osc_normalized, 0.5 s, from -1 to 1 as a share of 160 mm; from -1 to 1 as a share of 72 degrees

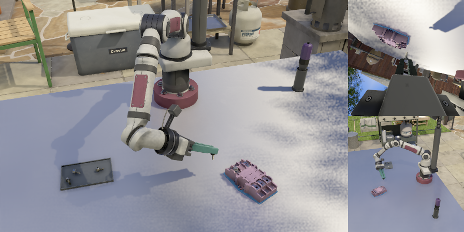R 419 -15 95, -14 85 -51, -90 -32 -29, 10. Camera 1089 -298 744, -78 21 -59, 27 96 -1

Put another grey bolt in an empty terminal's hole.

[0.072, 0.470, -0.036, 0.094, 0.192, -0.270, 0.84]
